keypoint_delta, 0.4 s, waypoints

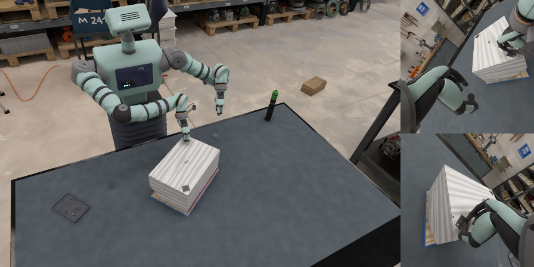R -22 990 993, 0 100 -1, 26 -1 -97, 3, tips 15 29 90, 15 52 92, 6 36 58. L 135 880 1082, 0 100 0, -10 0 99, 12, tips 14 -22 91, 15 -57 92, 5 -36 62. Base. Camera 1151, 4 69 72, 100 -5 0

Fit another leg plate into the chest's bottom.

R499493499498500508503500492t500494501i500504500m500500504 L500500500500500495499500504t500499500i499499500m500500500
